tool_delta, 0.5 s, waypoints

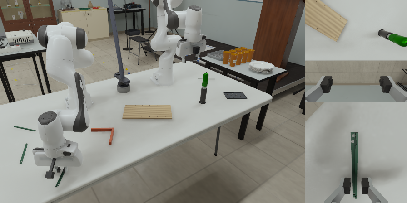R -408 761 722, 0 100 -1, -100 0 1, 18. L 221 428 1263, 0 100 0, 83 0 55, 80. Camera 786, 0 49 87, 100 0 0

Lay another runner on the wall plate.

R500500507500501499500 L500500500
